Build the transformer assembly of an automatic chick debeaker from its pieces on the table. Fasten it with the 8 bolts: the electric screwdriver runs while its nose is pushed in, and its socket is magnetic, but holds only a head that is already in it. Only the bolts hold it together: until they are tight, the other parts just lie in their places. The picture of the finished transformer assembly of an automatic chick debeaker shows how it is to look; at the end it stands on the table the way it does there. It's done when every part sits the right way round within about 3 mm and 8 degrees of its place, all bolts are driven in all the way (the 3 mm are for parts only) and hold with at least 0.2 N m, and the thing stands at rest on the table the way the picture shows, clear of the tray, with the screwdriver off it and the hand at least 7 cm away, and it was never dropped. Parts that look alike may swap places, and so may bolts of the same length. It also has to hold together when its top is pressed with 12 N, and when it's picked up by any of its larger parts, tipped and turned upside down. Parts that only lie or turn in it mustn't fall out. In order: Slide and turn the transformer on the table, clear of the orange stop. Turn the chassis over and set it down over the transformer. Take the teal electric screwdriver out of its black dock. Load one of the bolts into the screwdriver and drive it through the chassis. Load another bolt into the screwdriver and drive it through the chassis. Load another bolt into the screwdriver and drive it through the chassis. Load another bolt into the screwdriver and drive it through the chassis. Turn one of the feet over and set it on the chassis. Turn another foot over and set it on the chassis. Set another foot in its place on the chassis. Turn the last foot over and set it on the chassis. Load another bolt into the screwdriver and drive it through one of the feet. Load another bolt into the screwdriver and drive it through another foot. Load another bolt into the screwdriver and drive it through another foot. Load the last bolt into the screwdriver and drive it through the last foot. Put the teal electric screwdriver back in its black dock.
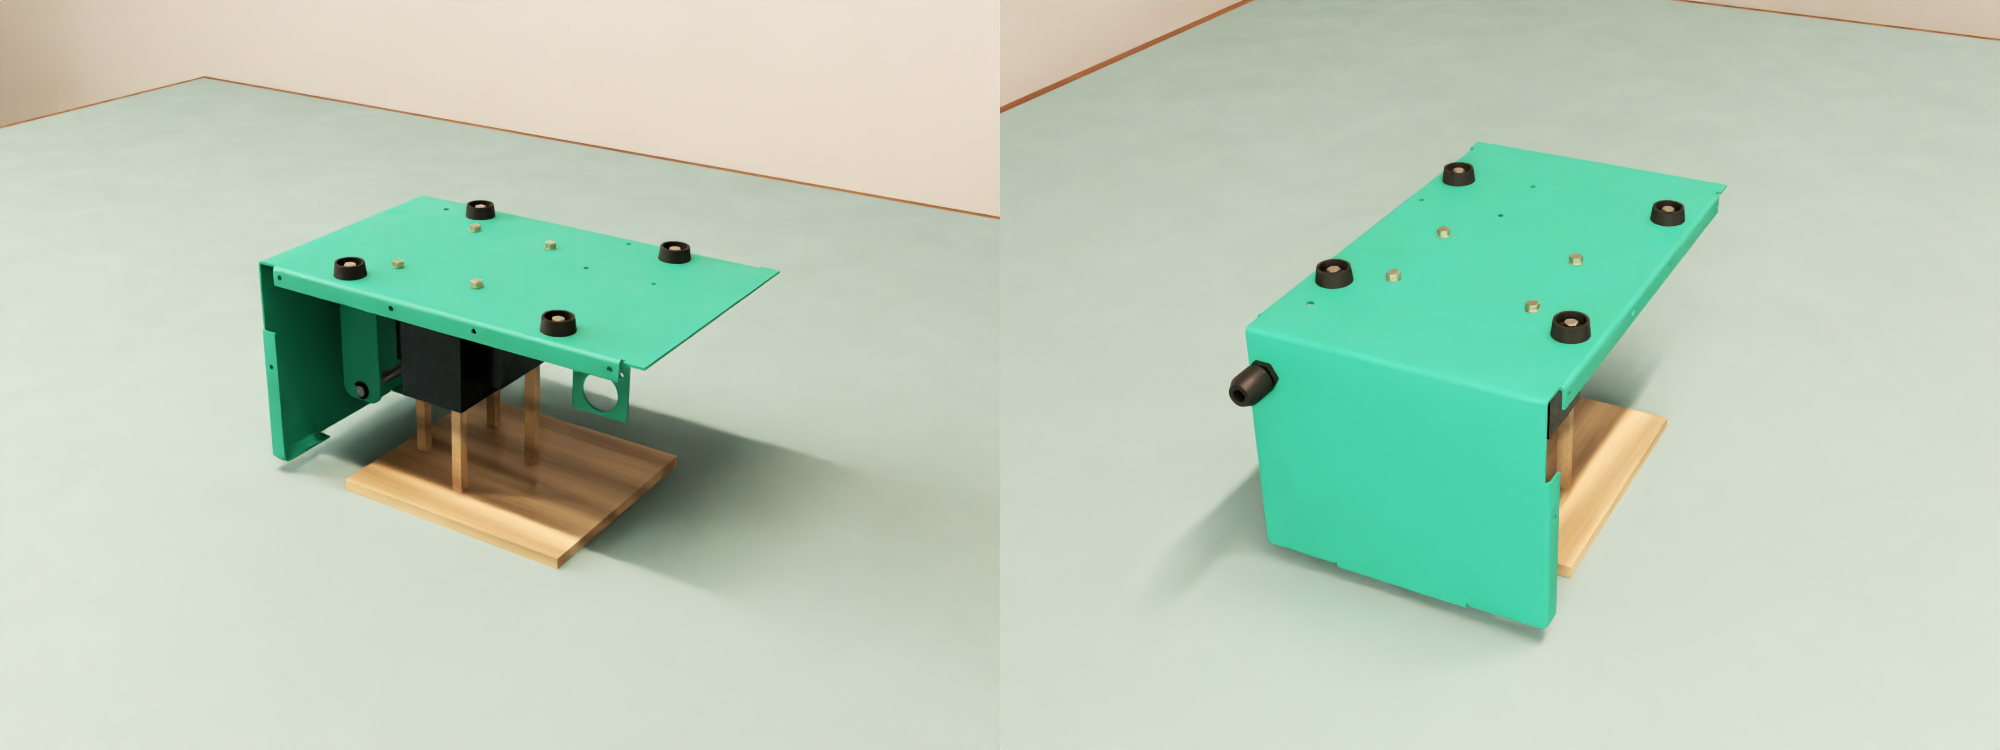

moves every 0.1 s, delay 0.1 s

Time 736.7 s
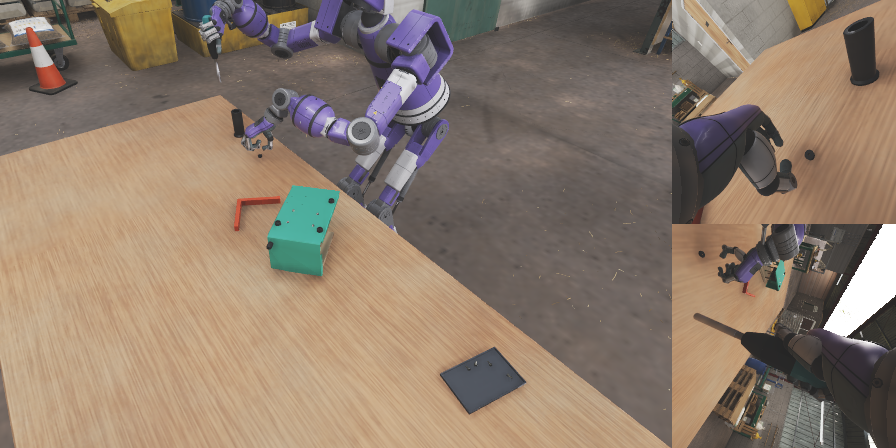C540 R382623630421534449554500416000t564596579i521535581m505531573r489524554e447652710 L432702582498600499599503511013t517473607i517433608m506457574r490460566e519667545

L498506509477500498500
L499506509477500497500
L499506509477500497500
L499506509477500497500
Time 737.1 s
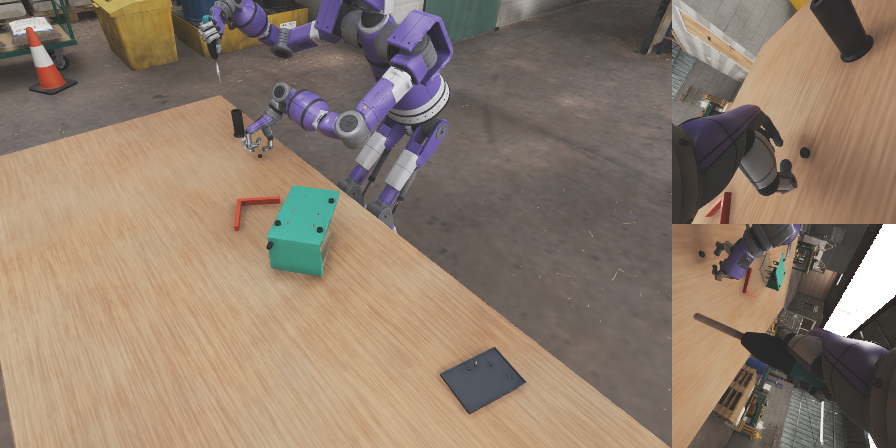C540 R382623630421534449554500416000t564596579i521535581m505531573r489524554e447652710 L431705585501594466599502510013t517473607i517433608m506457574r490460566e511666553

L499507509476500497500e480493526
L499509508477500498500
L499511505477500498500e489503530
L500510503482500498500e495509527
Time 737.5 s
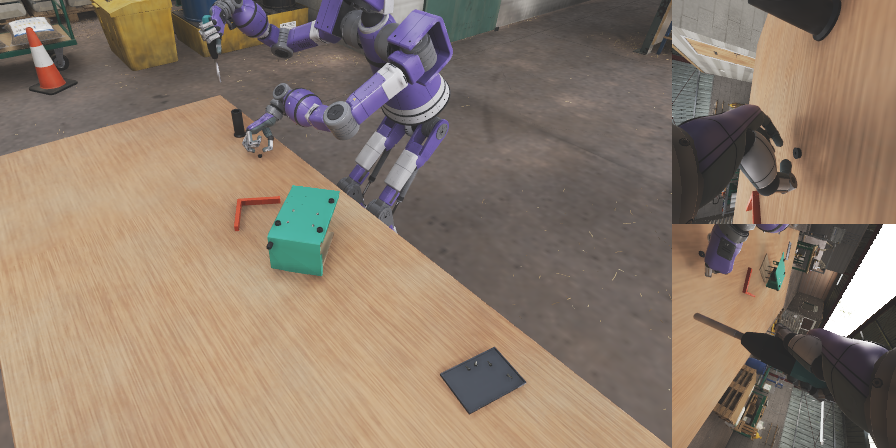C540 R382623630421534449554500416000t564596579i521535581m505531573r489524554e447652710 L431707587505576435599502510013t517473607i517433608m506457574r490460566e503663564

L500505502491500499500
hold
hold
hold
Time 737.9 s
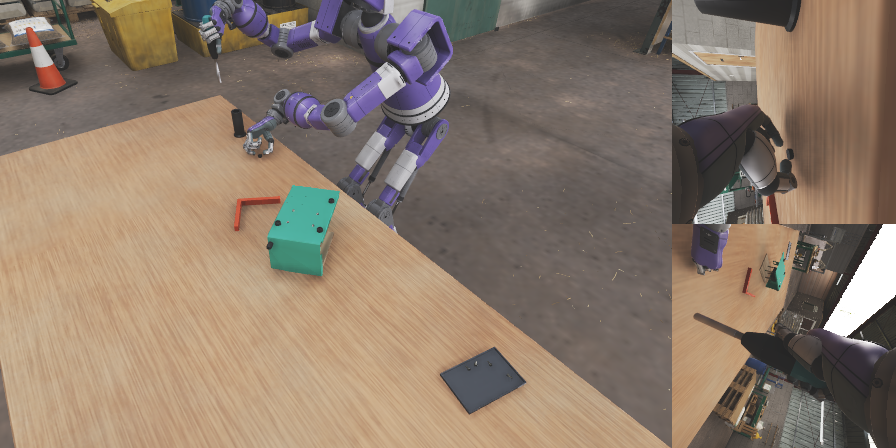C540 R382623630421534449554500416000t564596579i521535581m505531573r489524554e447652710 L430710588506564423600502510013t517473607i517433608m506457574r490460566e502666572

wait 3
L500503500
L500507500e504507503
L501506500
hold
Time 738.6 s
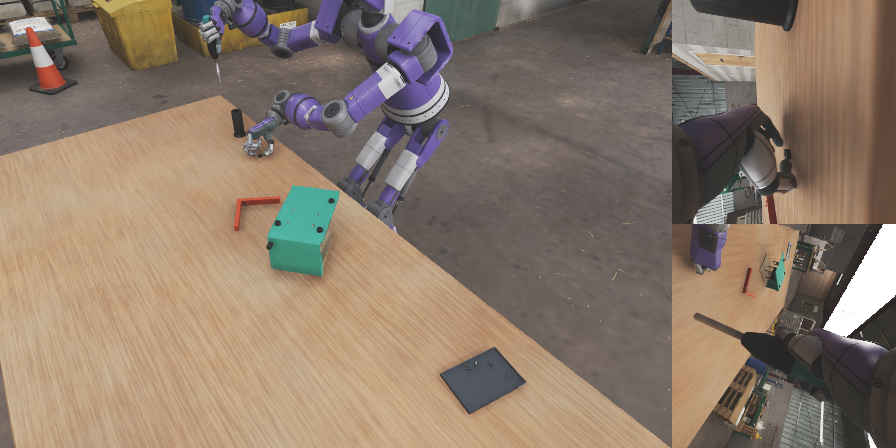C540 R382623630421534449554500416000t564596579i521535581m505531573r489524554e447652710 L430711588506564424600502510013t517473607i517433608m506457574r490460566e502667572

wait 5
Lt501498501i500503500
Lt501496501i501505500
Lt501496500i501505499
Li501506500
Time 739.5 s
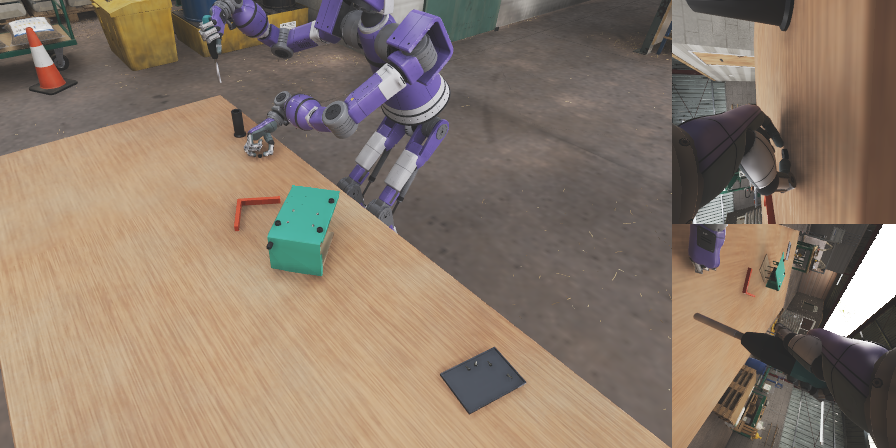C540 R382623630421534449554500416000t564596579i521535581m505531573r489524554e447652710 L431711588506564424600502510010t517471606i517435608m506457574r490460566e503668572

Lt501498500i501505500
Lt501498500i501505500
Lt500497500i500505500
Lt500500499i500502499
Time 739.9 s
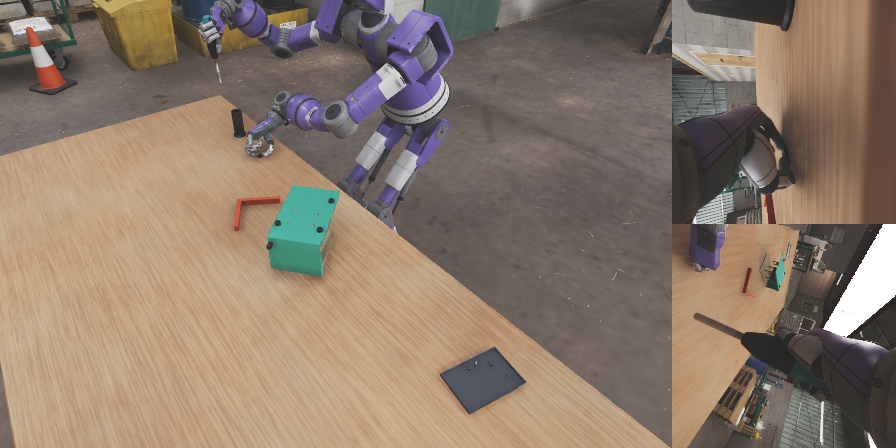C540 R382623630421534449554500416000t564596579i521535581m505531573r489524554e447652710 L430711588506564424600502510005t517468606i518440608m507457574r490460566e503667572

Lt501498498i501504497m500500498r500500498
Lt501494497i501506496m500500497r500500497
Li501507496m500500497
L500501500t501493497i501508496m500500497r500500497
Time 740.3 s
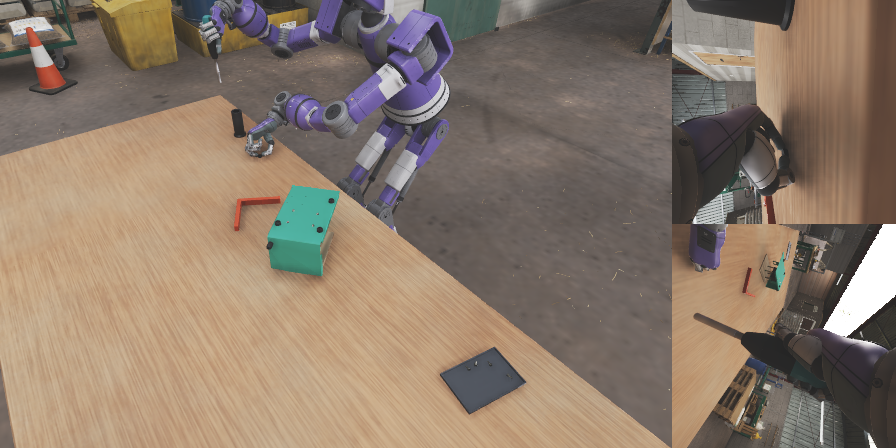C540 R382623630421534449554500416000t564596579i521535581m505531573r489524554e447652710 L431711588506564424600502510003t517467606i518441608m507456572r490459564e503667572

Lm500500497r500500497
Lm500500497
Lm500500497r500500497
L500500500m500500497
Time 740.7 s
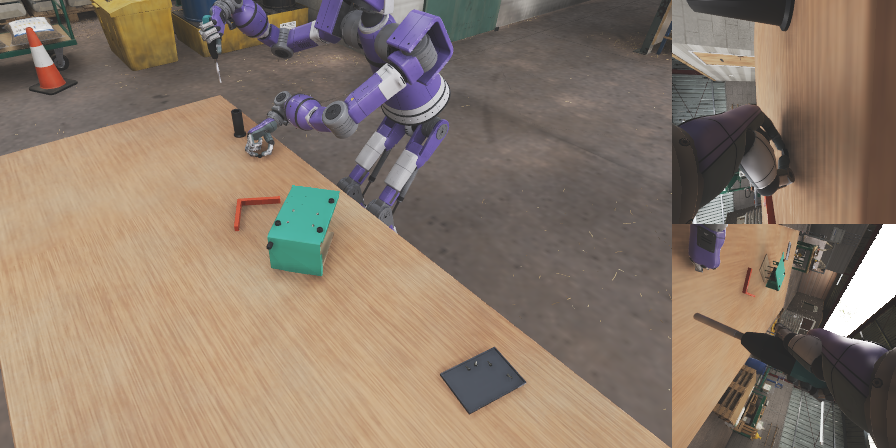C540 R382623630421534449554500416000t564596579i521535581m505531573r489524554e447652710 L431711588506564424600502510003t517467606i518441608m507456569r490459561e503667572

L500498500i502509496m500500497r500499497
L500496500504500500500m500500497
L500495499512500501500m500500497r500499498
L500496499517500502500m500499498r500499498
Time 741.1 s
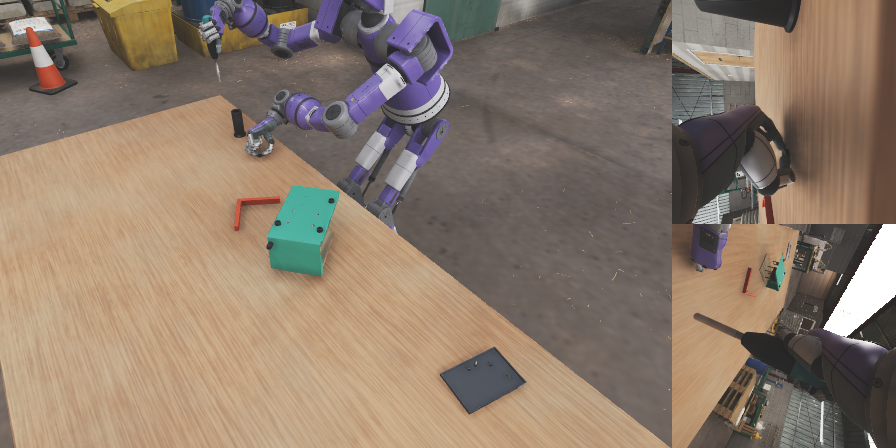C540 R382623630421534449554500416000t564596579i521535581m505531573r489524554e447652710 L431711588506568427600502510003t518467606i519441608m507456565r490459557e503667572

L499497499518500503500e509501482
L499498499518500503500m500499499r500499499e507497480
L500499499518500502500
L500499499518500502500e510501482
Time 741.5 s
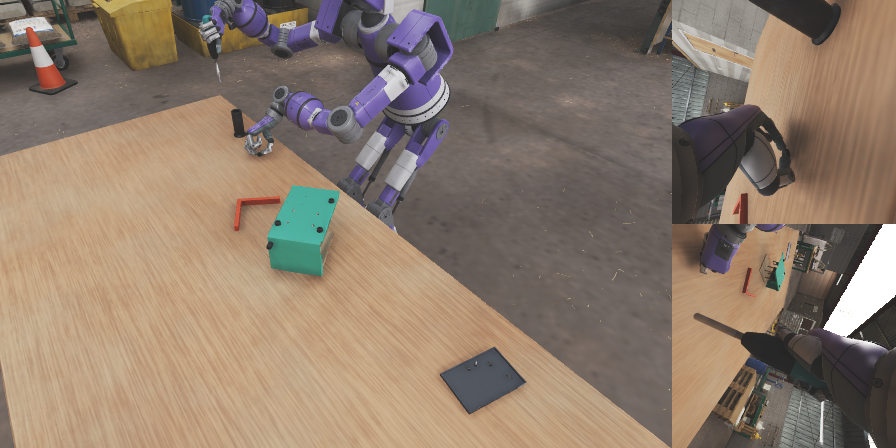C540 R382623630421534449554500416000t564596579i521535581m505531573r489524554e447652710 L430710588503585448599503510004t518467607i519441608m507455563r490457556e506667563

L500500499518500502500
L500500499518500502500
L501500499518500502500
L501500499518500502500
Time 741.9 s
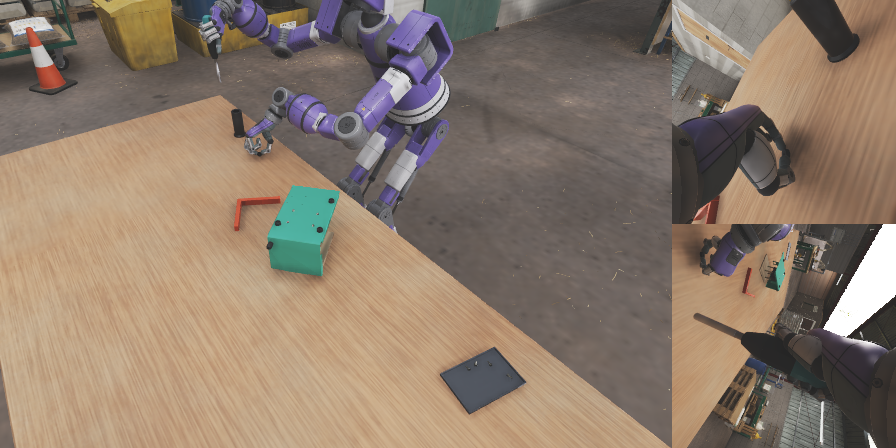C540 R382623630421534449554500416000t564596579i521535581m505531573r489524554e446652710 L430711589501596473599502511004t518467607i519442608m507455563r490457556e512669556

L500501499518500503500
L500501500518500503500
L501500499518500502500
L501500499519500502500e515503490
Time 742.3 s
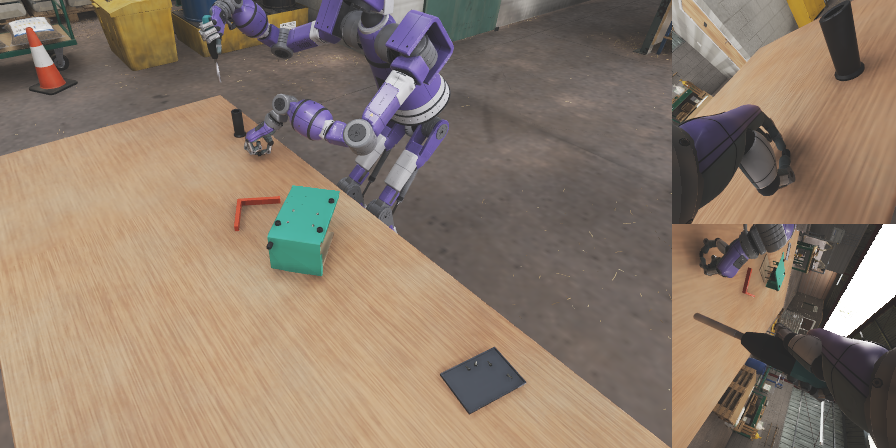C540 R382623630421534449554500416000t564596579i521535581m505531573r489524554e446652710 L430711590497600500599503511004t518467607i519442608m507455563r490457556e518672552

L500500499519500503500
L500501499518500503500e516510498
L501502499518500502500
L500502500518500502500
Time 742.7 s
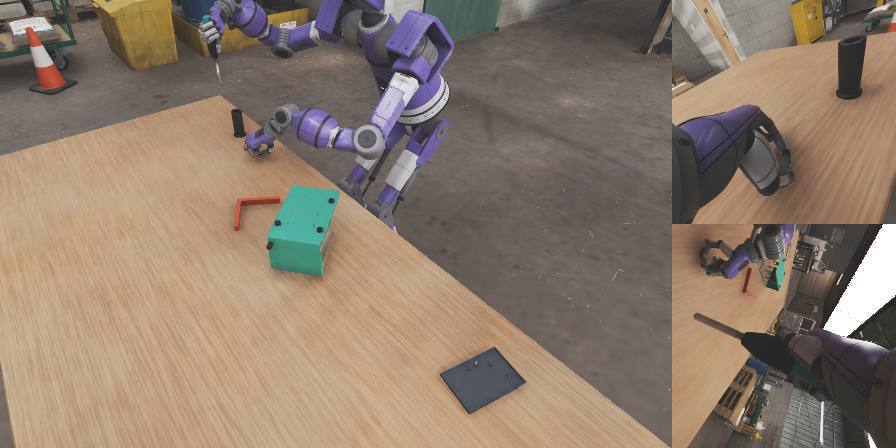C540 R382624630421534449554500416000t564596579i521535581m505531573r489524554e447652710 L430711590494596528599502512004t518467607i519442608m507455563r490457556e525675549

L500502499519500502500
L500503499519500502500
L501503500518500502500
L500502500514499502500
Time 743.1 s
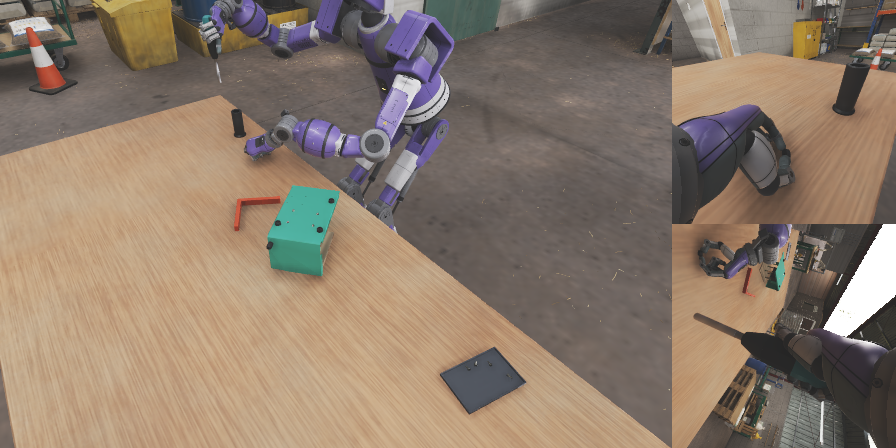C540 R382623630421534449554500416000t564596579i521535581m505531573r489524554e447652710 L430712591492584553599502512004t518467607i519442608m507455563r490457556e530678548

L500503500
L501503499
L501503497500500500500t500493496i501508496
L501502496
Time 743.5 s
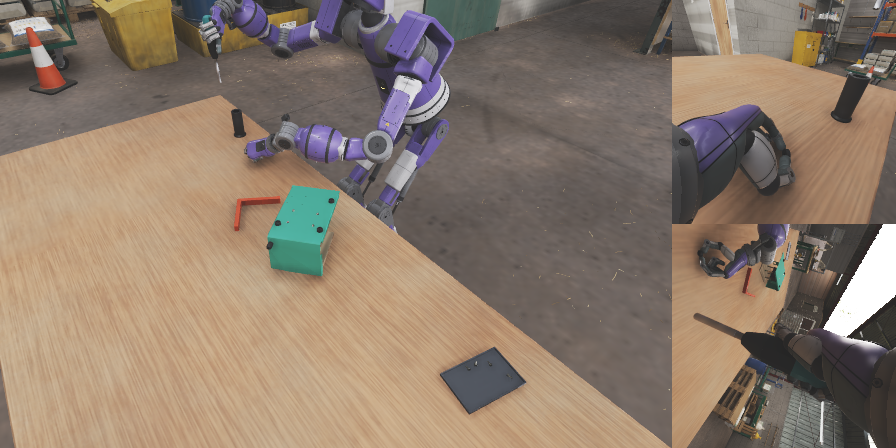C540 R382623630421534449554500416000t564596579i521535581m505531573r489524554e447652710 L430712591490579561599502513004t518467607i519442608m507455563r490457556e532679549

L501502496
L501502495
L501502494
L501501495t499493496
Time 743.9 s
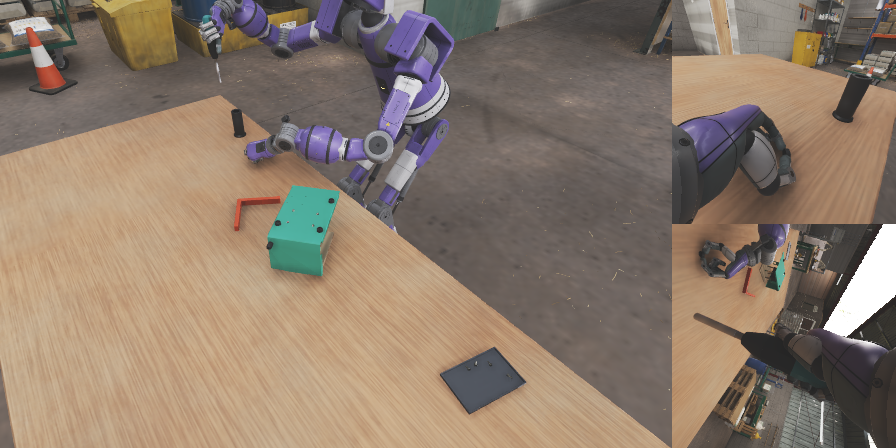C540 R382623630421534449554500416000t564596579i521535581m505531573r489524554e447652710 L430712590490578561599502513004t519467606i519442608m507455563r490457556e532679548

hold
hold
hold
hold
hold
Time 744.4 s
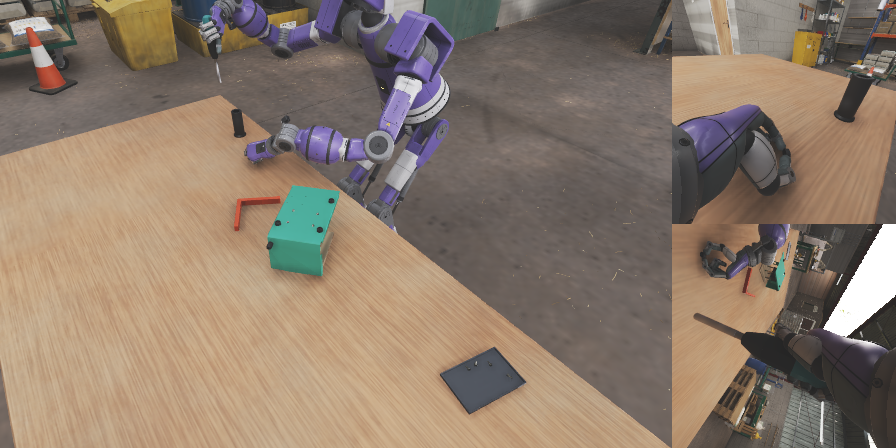C540 R382623630421534449554500416000t564596579i521535581m505531573r489524554e447652710 L430712589490579561599502513004t519467606i519442608m507455563r490457556e533679548

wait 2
Lt499495497i501506497
L500502499t500498499i500502499
Lt500501500i500499500
Lt500502500
Lt500503500i500498500
Lt500503500i500497500
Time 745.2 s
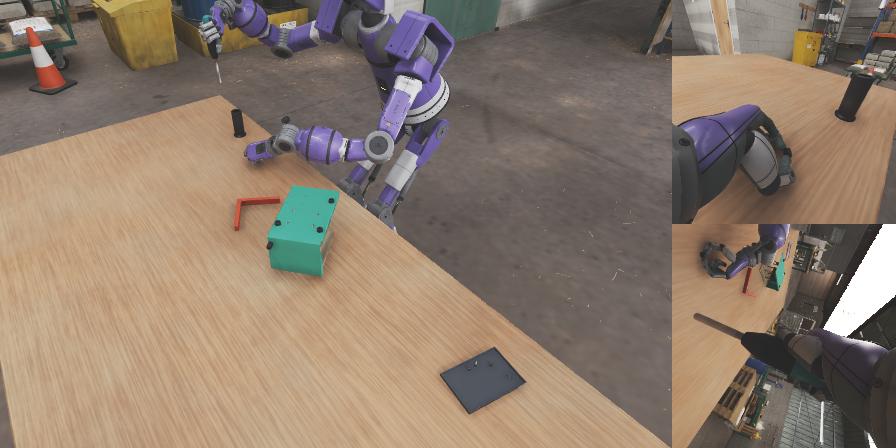C540 R382623630421534449554500416000t564596579i521535581m505531573r489524554e447652710 L430712588490579561599502513005t519468606i519441608m507455563r490457556e533679548

Lt499506501i499493500m500500502r500501502
Lt499503500m500501506
Lm500502507r500501506
Lm500501507r500501507
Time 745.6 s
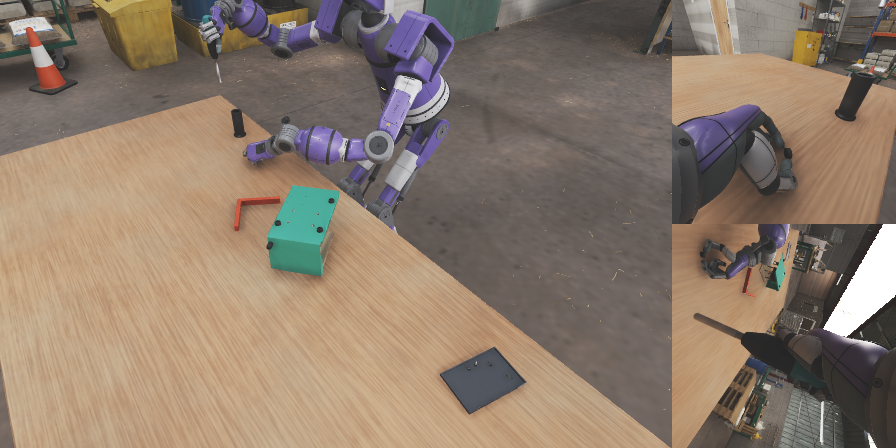C540 R382623630421534449554500416000t564596579i521535581m505531573r489524554e447652710 L430712588490579561599502513013t518473607i518435608m507456565r490458557e532679548

L500500501m500500506r500501511
L500500504496501499500r500501510
L500499507492501499500r499500508
L499497510490500499500
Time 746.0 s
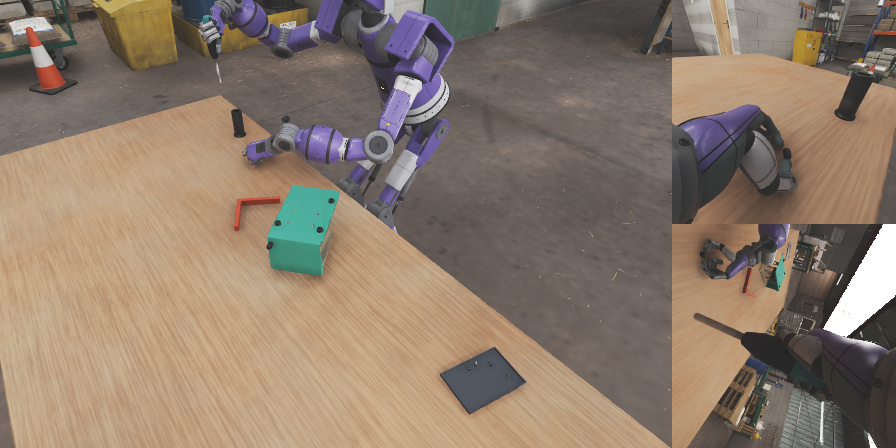C540 R382623630421534449554500416000t564596579i521535581m505531573r489524554e447652710 L430712589491581559599502513013t518473606i518434608m507457573r490460568e532678548

L499495511488500498500t500497500i500503500r500500498
L499496509486500498500t500495500i500506500r501500496
L499498507486500499500r501500495
L499498505486500499500i501506500
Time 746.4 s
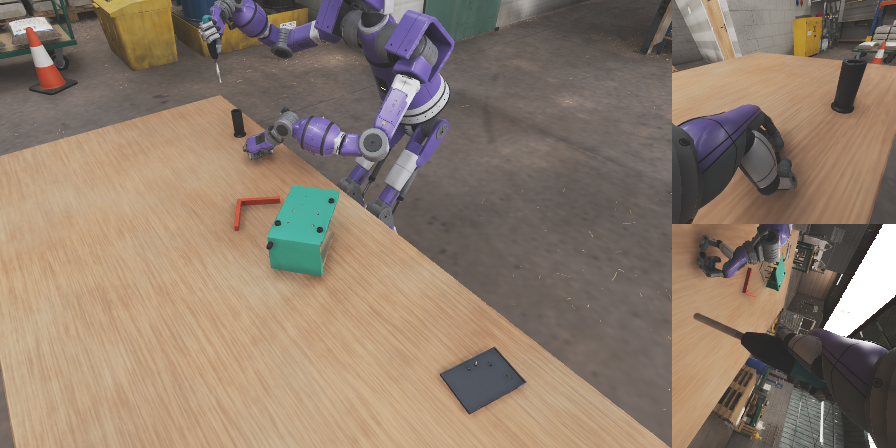C540 R382623630421534449554500416000t564596579i521535581m505531573r489524554e447652710 L430711593493590543599502512010t518471607i518436608m507456574r490460569e528677549

L500498501486500498500t500498500i501506500
L501498499487500498500i501506500
L501498497487500498500t499498500i500506500
L501499496487500498500t499497500i500506499e490492499
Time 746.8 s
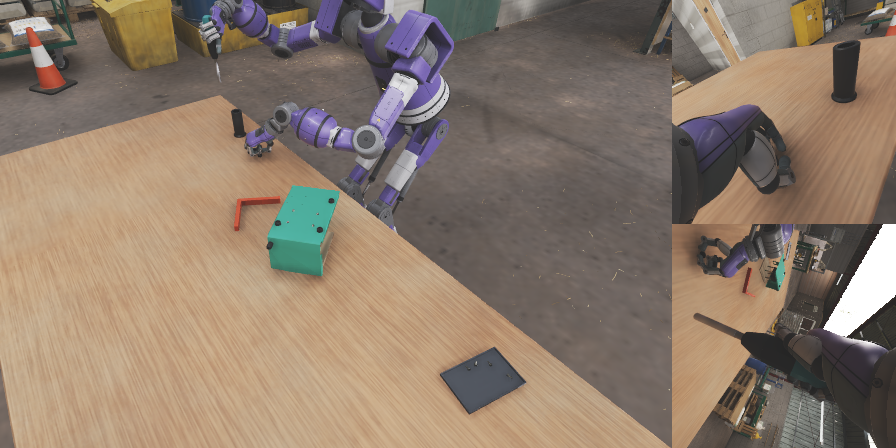C540 R382623630421534449554500416000t564596579i521535581m505531573r489524554e447652710 L430711593495597524599503512002t518467607i519444608m507456574r490460566e524676551

L500499496488500499500t500496500i500504499
L501499495489500499500t500496500
L501499495489500498500t500496500
L501500495t500496500
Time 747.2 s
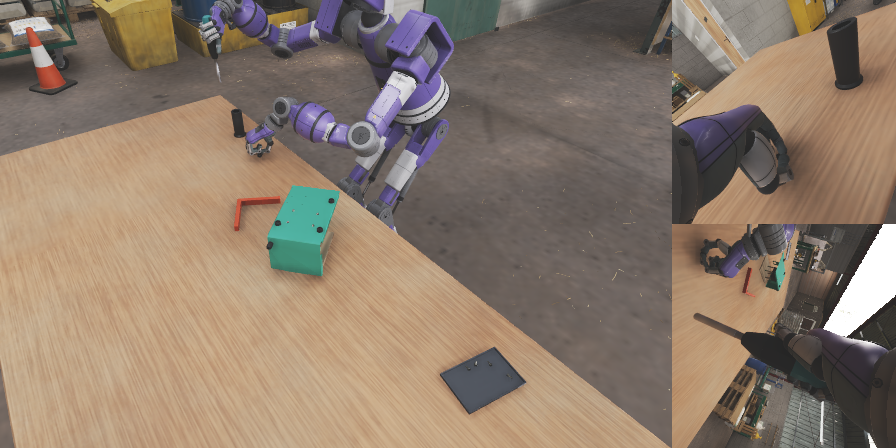C540 R382623630421534449554500416000t564596579i521535581m505531573r489524554e447652710 L430710590497600506599503512000t517463607i519449608m507456574r490460566e521673551

L501501495t500495500
L501500495t500500499
L500498495t501496497i501504498
L501493494t501501498i500500498
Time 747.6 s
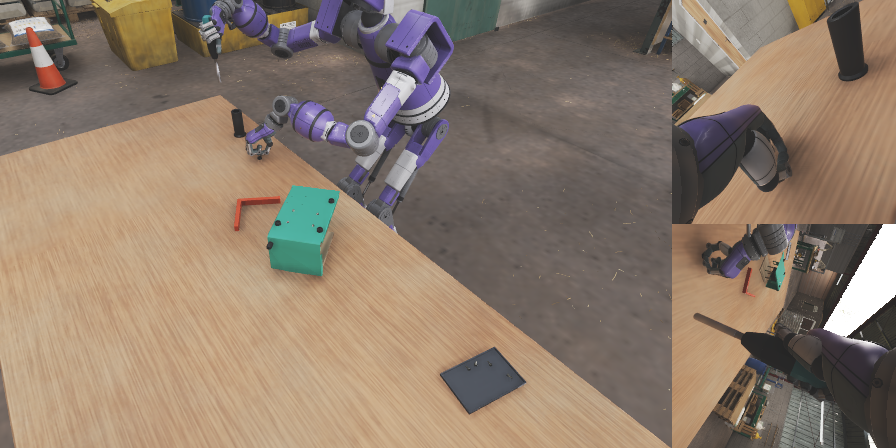C540 R382623630421534449554500416000t564596579i521535581m505531573r489524554e447652710 L430710588498600500599502512000t517460607i519448608m507456574r490460566e520672551

L501488493t500507501i499491500
L501487490t500511500i498485500
L502489487t499511501
L502490486t500507500i499492500
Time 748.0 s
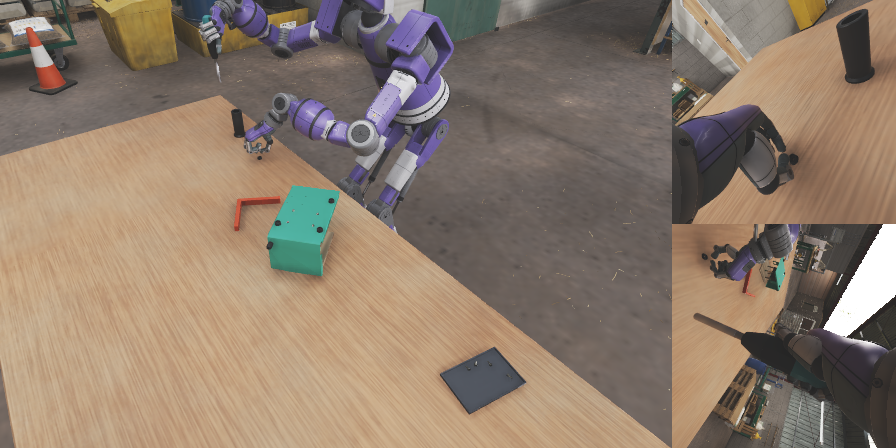C540 R382623630421534449554500416000t564596579i521535581m505531573r489524554e447652710 L431706584498600500599502512002t517466607i518441607m507456574r490460566e520671548

L502491487t500503500
L501494492499500500500
hold
hold
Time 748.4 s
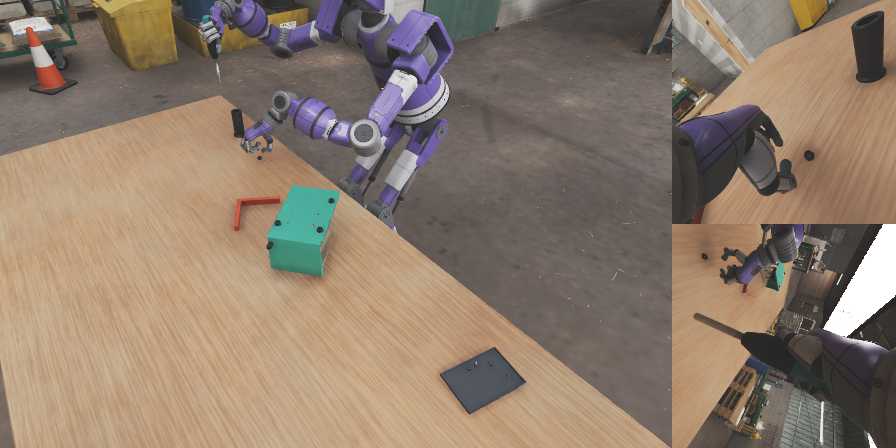C540 R382623630421534449554500416000t564596579i521535581m505531573r489524554e447652710 L431703579498600500599502512013t517473606i517433607m507456574r490460566e522669545

hold
hold
hold
L500499500
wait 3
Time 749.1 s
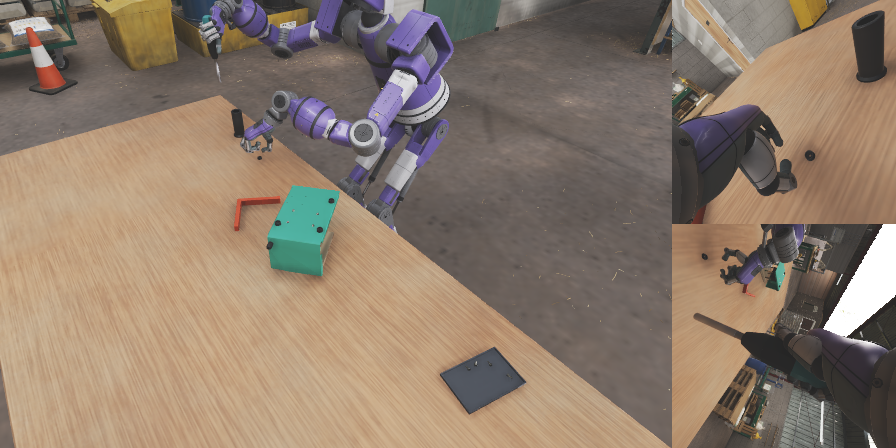C540 R382623630421534449554500416000t564596579i521535581m505531573r489524554e447652710 L431702579498600499599502512013t517473606i517433607m507456574r490460566e521669545

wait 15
L500504504
L499512510
L498518514
L497520514
L498518510
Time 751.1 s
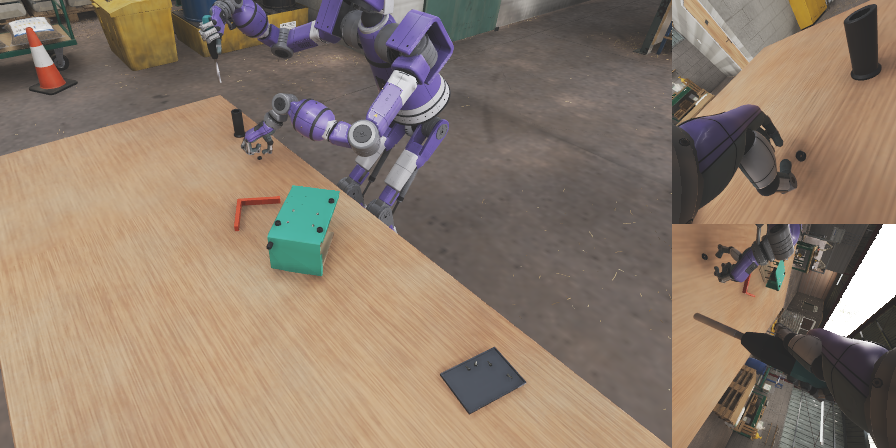C540 R382623630421534449554500416000t564596579i521535581m505531573r489524554e447652710 L431707583498600499599502512013t517473606i517433607m507456574r490460566e521671548

L500514504e501503502
L501509501
L501504500
hold
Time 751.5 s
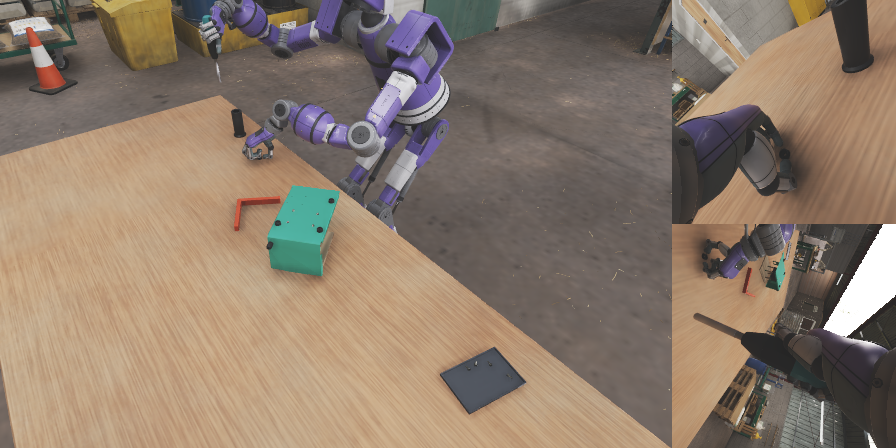C540 R382623630421534449554500416000t564596579i521535581m505531573r489524554e447652710 L430713585498600499599502512013t517473606i517433607m507456574r490460566e521673550

hold
hold
Li500500501
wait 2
Lt500495501i500505501
Li500505500
hold
Li501505500
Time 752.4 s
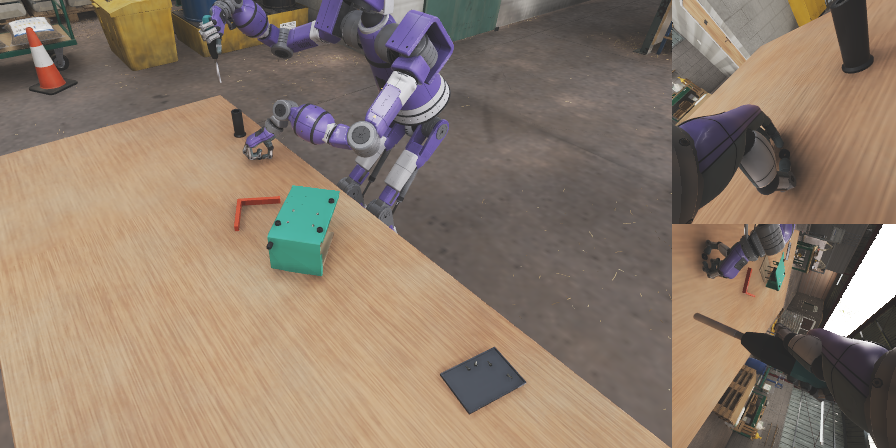C540 R382623630421534449554500416000t564596579i521535581m505531573r489524554e447652710 L430713586497600499599503512008t517470606i518437608m507456574r490460566e521673550

Li501505500
Lt501498500i501505500
Lt501500500i500501500
Lt501498499i500502499
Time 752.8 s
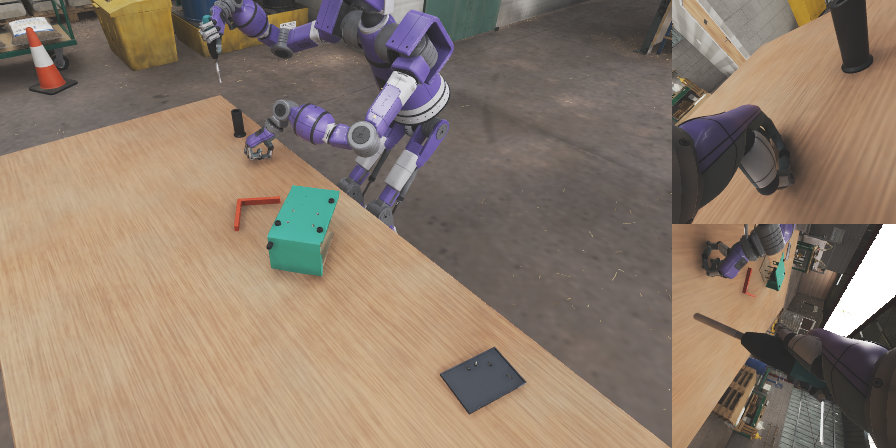C540 R382623630421534449554500416000t564596579i521535581m505531573r489524554e447652710 L430713586497600499599503512004t517468607i519441608m507456574r490460566e521673550

Lt501496497i501504497m500500497r500500497
Lt501494497i501506497
Lm500500497r500500497
Lt500494497i501508497m500500497r500500497
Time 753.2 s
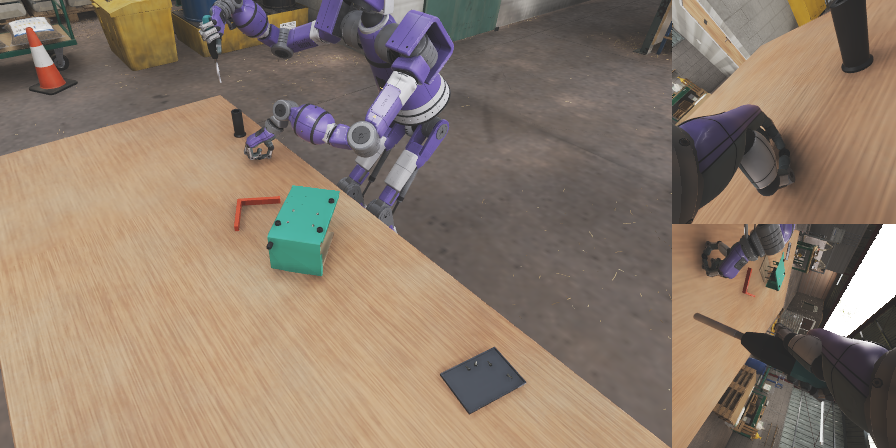C540 R382623630421534449554500416000t564596579i521535581m505531573r489524554e447652710 L431713586497600499599503512004t518467606i519441608m507456571r490460563e521673550

Lm500500497
Lm500500497r500500497
Lm500500497r500500497
Lm500500497
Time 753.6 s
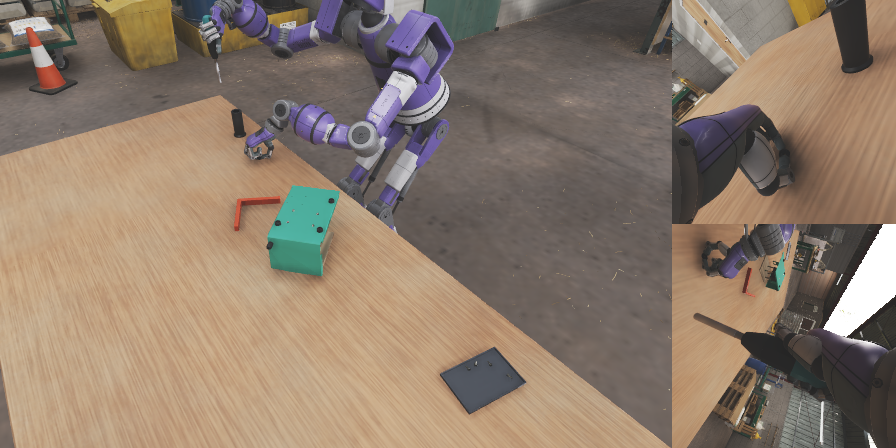C540 R382623630421534449554500416000t564596579i521535581m505531573r489524554e447652710 L430713586497600499599503512004t518467606i518441608m507456568r490460560e521673550

Lm500500497r500499497
Lm500500497
Lm500499498
Lm500499498r499499499
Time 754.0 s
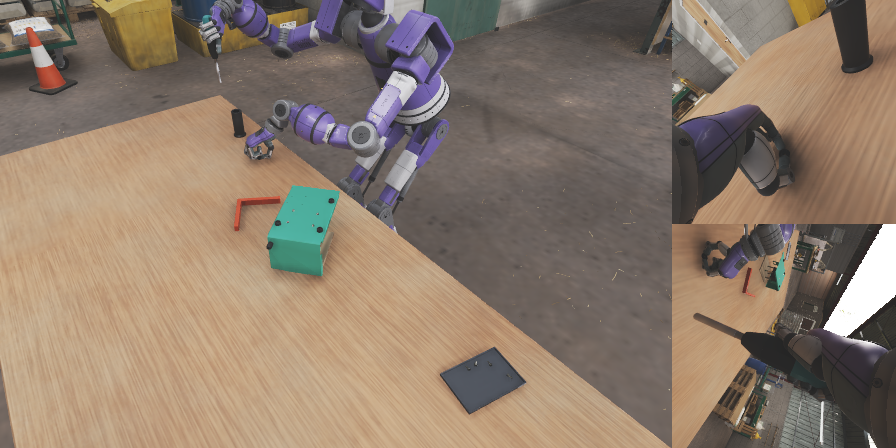C540 R382623630421534449554500416000t564596579i521535581m505531573r489524554e447652710 L430713586497600499599503512004t518467606i518441608m507456564r490459557e521673550

L500497499
L500490498r499498499
L503483492
L508481483
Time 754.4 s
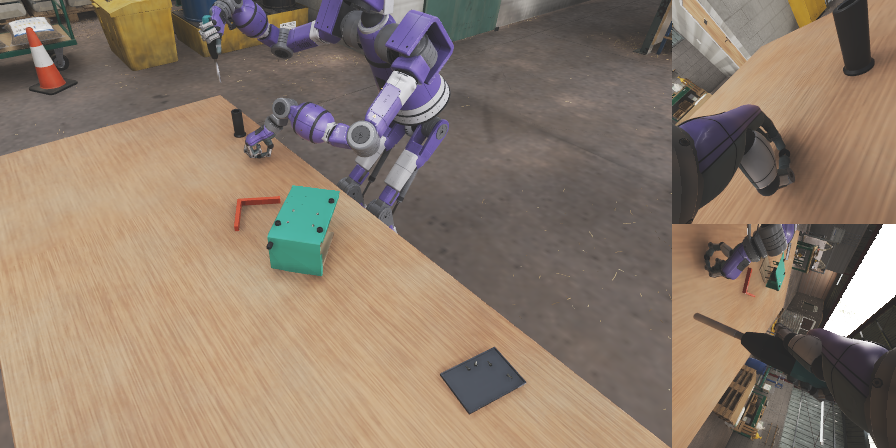C540 R382623630421534449554500416000t564596579i521535581m505531573r489524554e447652710 L431710585498600499599502512004t518467606i518441608m507455563r489457556e521672550

L511482474
L513484467
L514486463
L514487462e521488476
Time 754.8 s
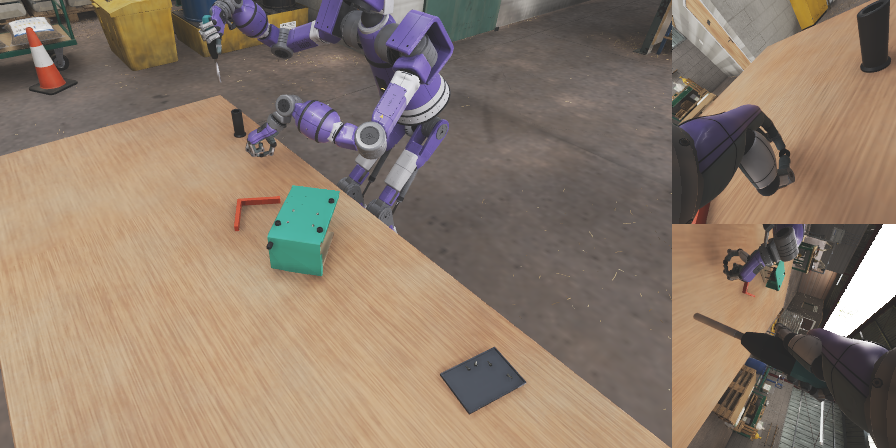C540 R382623630421534449554500416000t564596579i521535581m505531573r489524554e447652710 L435703573497600499599503512004t518467606i518441608m507455562r489457555e526669542

L514487462
L515487462
L515487463
L514487463
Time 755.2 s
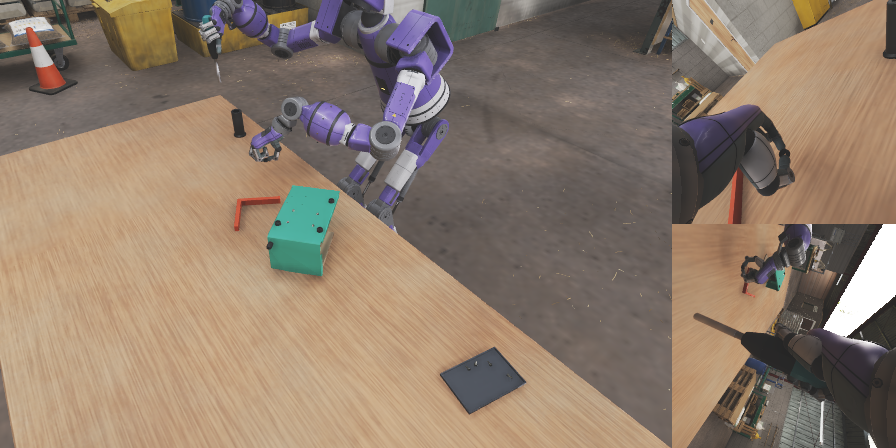C540 R382623630421534449555500416000t564596579i521535581m505531573r489524554e447652710 L442697556497600499599503511004t518467606i518441608m507455562r489457555e535664532

L514487462t500494497
L514487462
L514486462e519484486
L514487463
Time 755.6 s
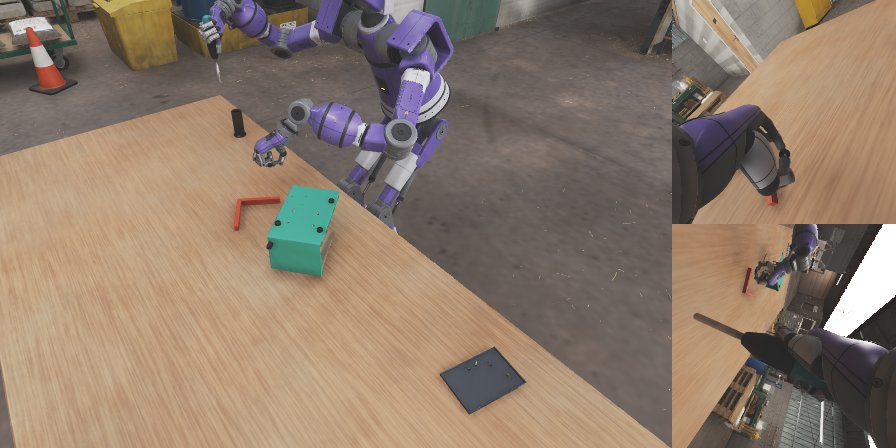C540 R382623630421534449555500416000t564596579i521535581m505531573r489524554e447652710 L448692539498600499599503511004t517467607i518441608m507455562r489457555e544659526

L515486462
L516487463
L516487462
L515488462
